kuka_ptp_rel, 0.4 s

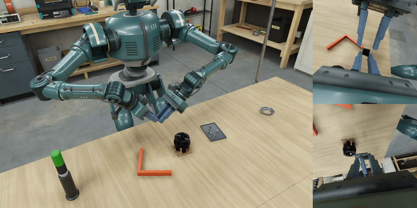R joints 67 54 -71 107 105 -64 135, 440 -118 161, 0 64 -77, -100 0 0, 32. L joints 72 27 -86 98 96 -42 151, 439 -85 138, 0 -77 -64, -100 -1 0, 18. Torso joints 358. Base. Camera 1119 -418 721, -75 35 -56, 46 89 -5

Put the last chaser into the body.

R: PTP_REL {A1 -0.27, A2 -0.53, A3 -0.29, A4 0.13, A5 -0.68, A6 0.52, A7 0.52}
L: GRIP(8.7)
